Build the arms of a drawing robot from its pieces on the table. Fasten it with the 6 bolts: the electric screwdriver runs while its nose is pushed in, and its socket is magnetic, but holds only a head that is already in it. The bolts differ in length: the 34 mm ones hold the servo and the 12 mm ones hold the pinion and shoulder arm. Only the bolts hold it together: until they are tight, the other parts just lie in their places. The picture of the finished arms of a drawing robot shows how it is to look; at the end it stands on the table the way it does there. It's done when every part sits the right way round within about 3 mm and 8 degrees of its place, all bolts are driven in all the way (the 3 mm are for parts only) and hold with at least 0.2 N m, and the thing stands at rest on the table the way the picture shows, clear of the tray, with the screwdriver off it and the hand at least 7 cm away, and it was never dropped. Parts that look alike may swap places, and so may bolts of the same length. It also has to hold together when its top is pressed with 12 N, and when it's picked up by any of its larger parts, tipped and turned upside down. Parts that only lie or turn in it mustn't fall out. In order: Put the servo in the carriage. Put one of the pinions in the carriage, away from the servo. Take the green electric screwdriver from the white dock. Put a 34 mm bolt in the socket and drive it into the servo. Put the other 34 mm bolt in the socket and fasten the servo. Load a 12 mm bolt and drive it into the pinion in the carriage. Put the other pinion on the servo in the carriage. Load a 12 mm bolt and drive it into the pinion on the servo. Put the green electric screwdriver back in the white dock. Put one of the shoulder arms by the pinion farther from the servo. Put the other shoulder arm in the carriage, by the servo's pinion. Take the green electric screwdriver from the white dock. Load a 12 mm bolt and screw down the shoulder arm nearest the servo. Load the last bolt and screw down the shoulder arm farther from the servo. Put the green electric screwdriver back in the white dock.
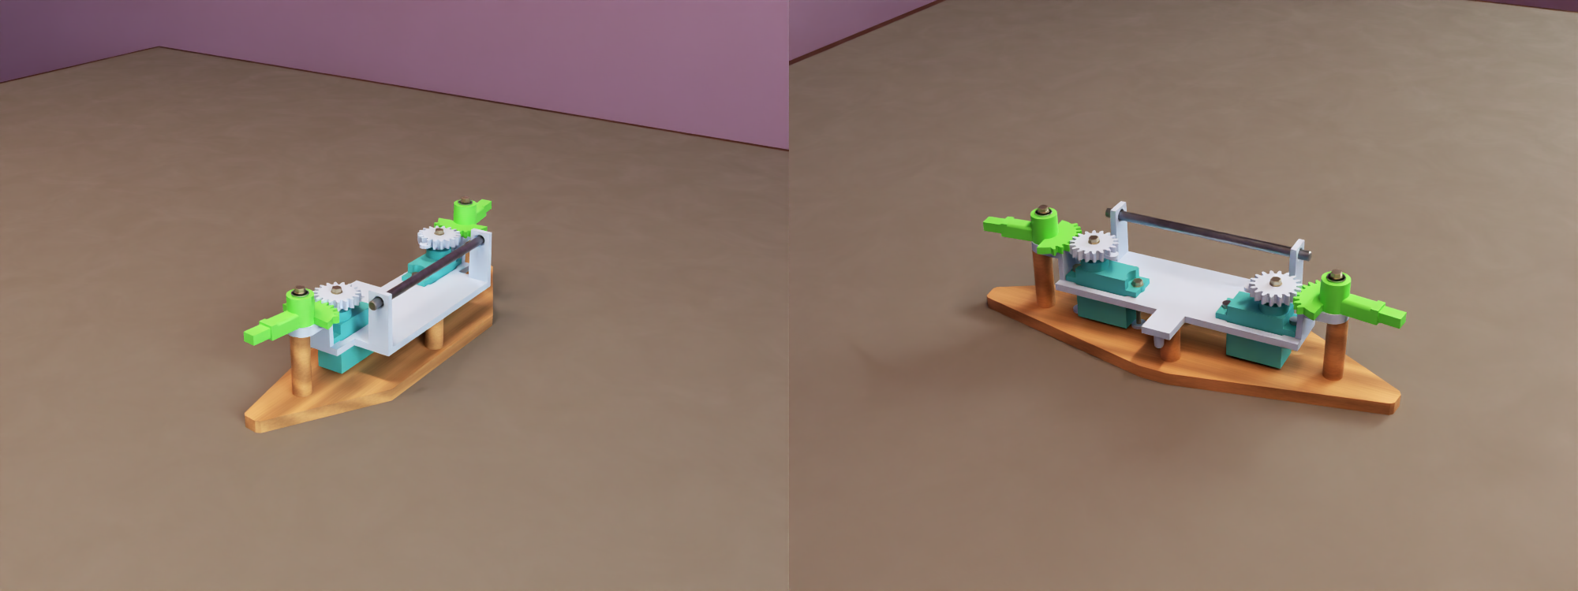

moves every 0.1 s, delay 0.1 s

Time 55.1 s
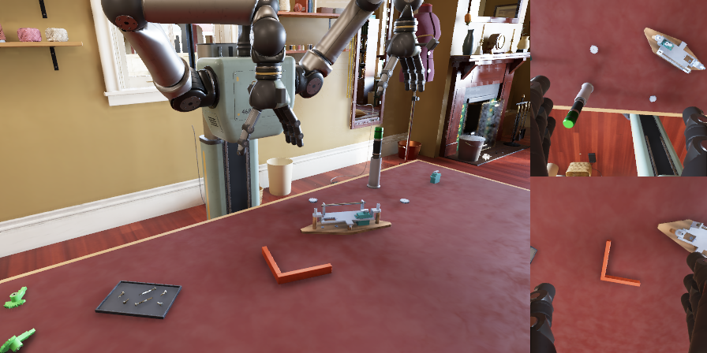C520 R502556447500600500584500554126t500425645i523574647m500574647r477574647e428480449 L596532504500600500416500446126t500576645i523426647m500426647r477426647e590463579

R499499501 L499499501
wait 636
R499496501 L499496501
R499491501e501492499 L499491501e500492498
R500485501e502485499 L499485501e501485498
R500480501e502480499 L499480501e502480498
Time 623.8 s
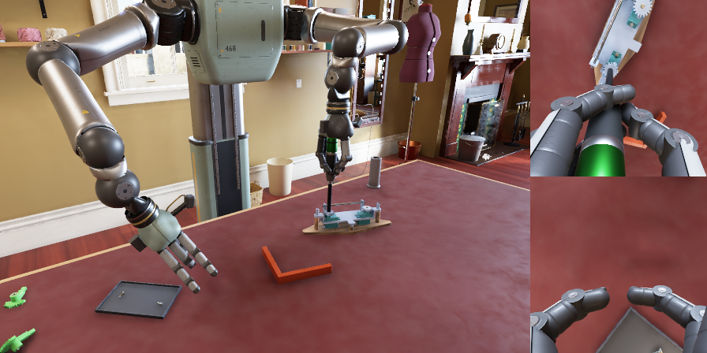C520 R455613413542587527554500416015t500482629i523600632m500515630r477603629e386509444 L545579467498600495554497416022t500509644i523506640m500469649r477502642e593497525

L502496504500500500500r500503498e502493501
L504498506499500502500e507492507
L508500508497500506500t500472482e514494518
L513502511494500510500m500538488e523498533
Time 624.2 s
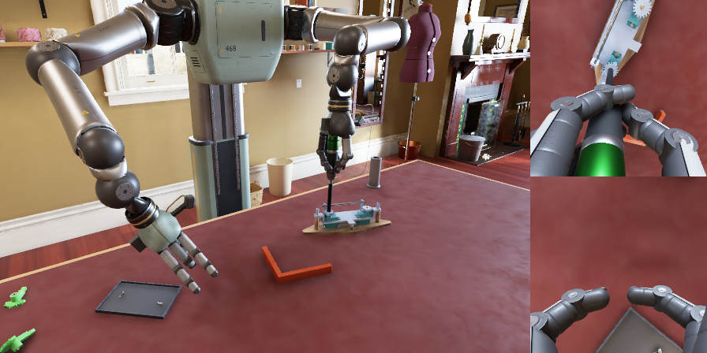C520 R455613413542586527554500416015t500482629i523600632m500515630r477603629e386509444 L547578468494599492554497416022t500509644i523506640m500469649r477502641e597495529

L516503514492500513500
L518504516491500515500
L517505515491500515500r500502499
L516505513492500513500
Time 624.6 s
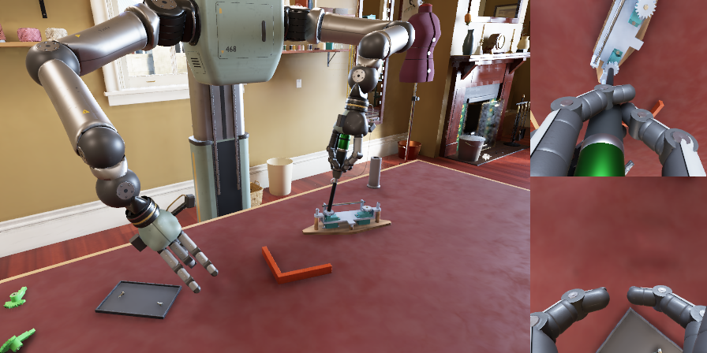C520 R455613413542587527554500416015t500482629i523600632m500515630r477603629e386509444 L554580473474594479555497417022t500509644i523506640m500469649r477502641e608498551

L512504510494500509500
L508500508496500506500
L505495506
L505488504
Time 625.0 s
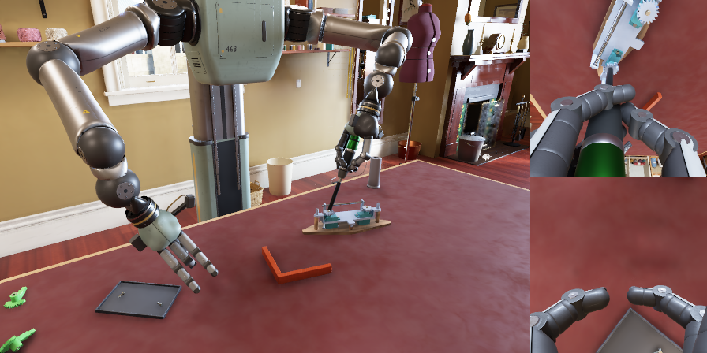C520 R455613414542587527554500416015t500482629i523600632m500515630r477603629e386509444 L557579476465590473555497417022t500509644i523506640m500469649r477502641e611500562

L506482504
L507479506
L506480506
L504488504r500502500
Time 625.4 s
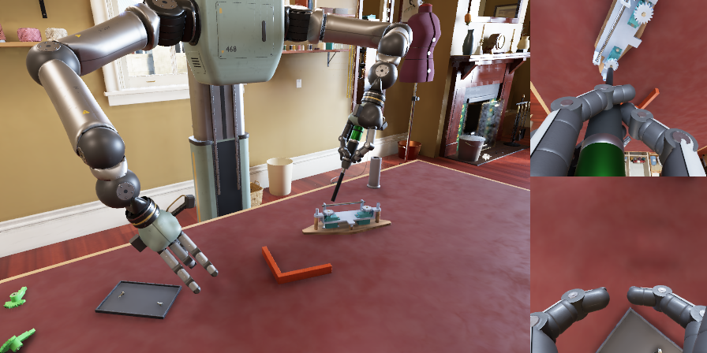C520 R455613414542587527554500416015t500482629i523600632m500515630r477603629e386509444 L560572477465590473555497417022t500509644i523506640m500469649r477502641e612496565

hold
Lt500473482r500502499
hold
hold
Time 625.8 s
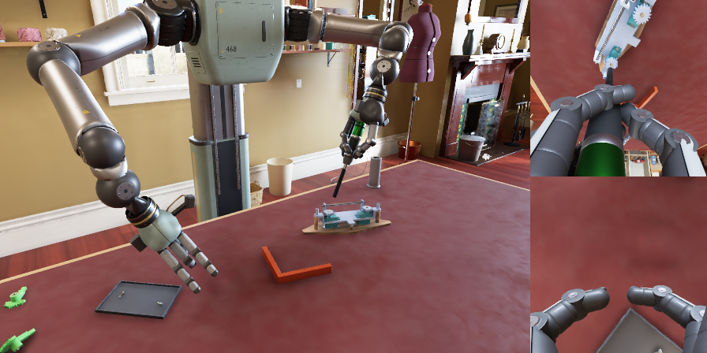C520 R455613414542587527554500416015t500482629i523600632m500515630r477603629e386509444 L560572477465590473555497417022t500509644i523506640m500469649r477502642e612496565

hold
hold
hold
hold
hold
hold
hold
Lm500539487
hold
Lt500473483
hold
hold
Lr500501500
hold
hold
Lr500502499
hold
hold
hold
hold
hold
hold
hold
hold
hold
hold
hold
hold
hold
hold
hold
hold
hold
Lt500474484
hold
hold
hold
hold
hold
hold
hold
hold
hold
hold
hold
Lm500539486
hold
hold
hold
hold
hold
hold
hold
hold
hold
hold
hold
hold
hold
hold
hold
hold
hold
hold
hold
hold
Lt500474485
Lr500501500
hold
hold
Lt500474484
Lr500502499
hold
hold
hold
hold
Lr500501499
hold
hold
hold
hold
hold
hold
hold
hold
hold
Lr500501500
hold
hold
Lt500475485
hold
hold
hold
Lm500539485
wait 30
Lt500475486
hold
hold
Lm500539485
Lr500501499
hold
hold
hold
hold
hold
hold
hold
hold
hold
hold
hold
hold
hold
hold
hold
hold
hold
hold
hold
Lm500540485
Lr500500501
hold
hold
L502498503r500501499
L506496505501500499500
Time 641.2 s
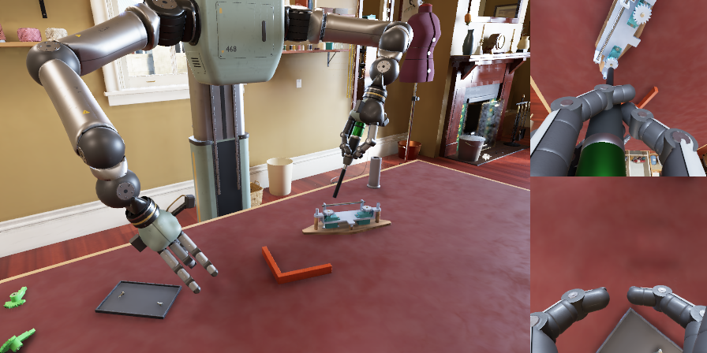C520 R455613413542587527554500416015t500482629i523600632m500515630r477603629e386509444 L561571478465590474555497417022t500509645i523506640m500469649r477502643e612496565

L513494511502500497500
L521492518504500495500e502487507
L527490524505500493500
L532489527505500491500
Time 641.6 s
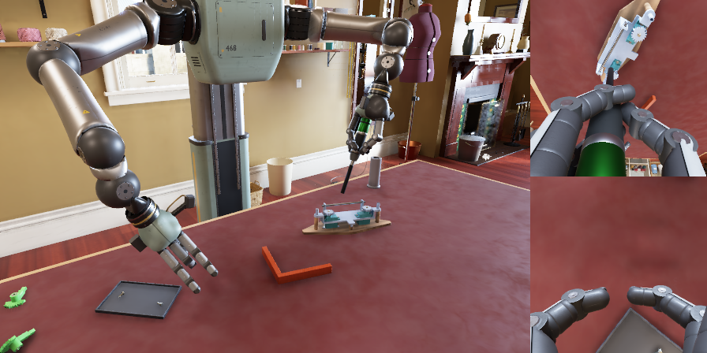C520 R455613413542587527554500416015t500482629i523600632m500515630r477603629e387508444 L569569484471593478555497417022t500509645i523506640m500469649r477502642e613491569

L533489529506500491500e503482512
L533487529506500491500e502472511
Re502501499 L532487529507500491500e501468511
L533487530507500491500e500467511
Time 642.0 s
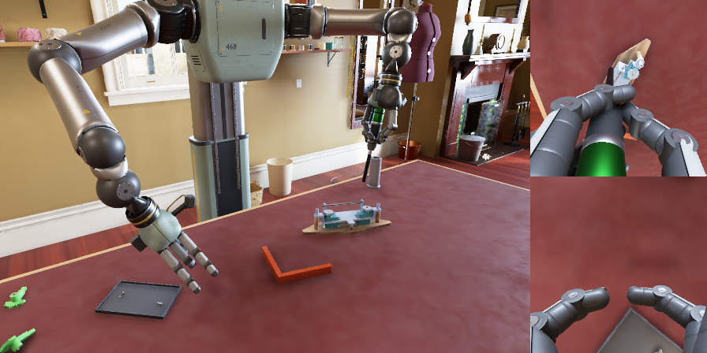C520 R456613413542587527554500416015t500482629i523600632m500515630r477603629e387508444 L584564496484598486555497416022t500509645i523506640m500469649r477502642e614480576

L531489529506500492500e498473510
L527487524505500492500e498475508
L521491519505500494500e498481504
L514493513503500496500
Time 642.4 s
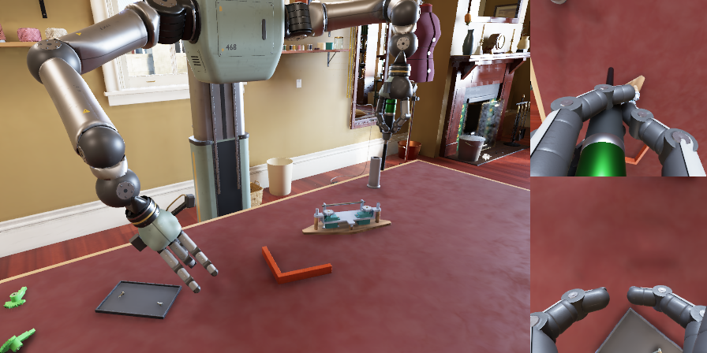C520 R455613414542587527554500416015t500482629i523600632m500515630r477603629e387509444 L596560507495600494554497416022t500509645i523506640m500469649r477502642e613470581

L507495506e499493499
L502497503501500499500
hold
hold
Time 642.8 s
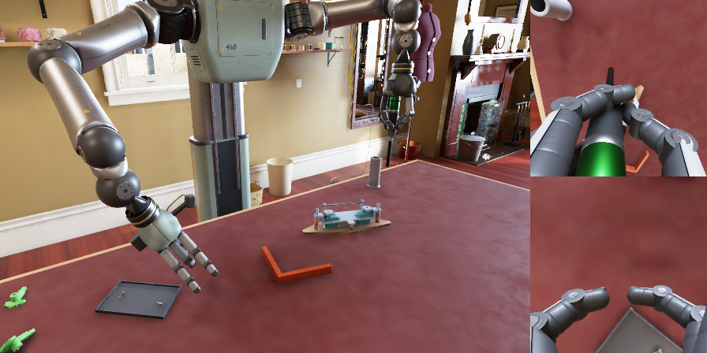C520 R455613414542587527554500416015t500482629i523600632m500515630r477603629e387509444 L598559508497600495554497416022t500509645i523506640m500469649r477502642e613469581

hold
B499501500
B493505500
B483513500
B471523500
